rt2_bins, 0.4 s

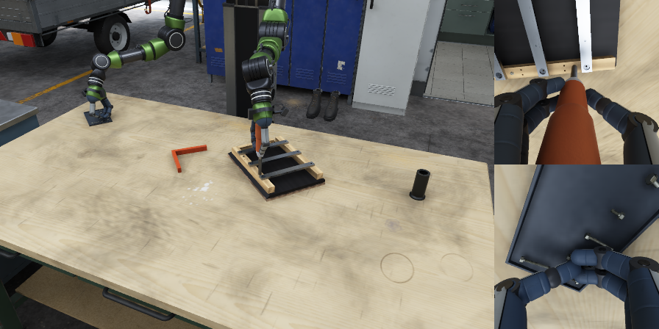R 536 -426 3, 4 14 -99, -100 4 -3, 0, tips 0 -4 127, 12 3 129, -12 4 130. L 741 387 145, 2 -2 -100, 80 61 0, 19, tips 0 16 144, 12 -21 146, -12 -19 146. Base. Camera 1759 776 764, -78 -33 -53, -39 92 0

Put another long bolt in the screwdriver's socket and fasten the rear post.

0 128 128 129 128 128 128 255 128 127 129 128 129 129 128 128 128 128 128 133 128 128 128 246 128 128 128 128 128 128 128 128 128 128 128 128
